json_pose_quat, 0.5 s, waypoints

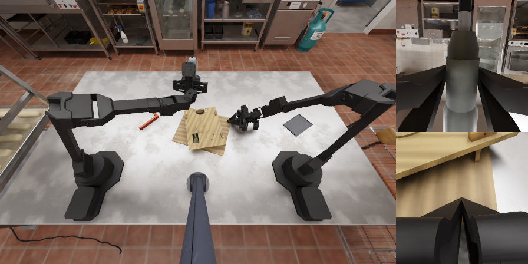R 343 -179 779, 17 73 -67, 97 -23 0, 0. L 457 24 997, 98 -11 -16, 11 99 1, 29. Head 0 60. Camera -93 0 1412, 50 0 -87, 0 -100 0
{"right": {"position": [0.343, -0.179, 0.779], "rotation": [0.255, -0.716, -0.567, -0.318], "gripper": 0.000}, "left": {"position": [0.457, 0.024, 0.997], "rotation": [0.646, 0.046, 0.761, -0.034], "gripper": 0.029}, "head": [0.001, 1.046]}

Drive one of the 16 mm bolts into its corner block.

{"right": {"rotation": [0.255, -0.717, -0.566, -0.318]}, "left": {"position": [0.317, -0.092, 0.992], "rotation": [0.630, 0.182, 0.741, -0.147], "gripper": 0.019}}
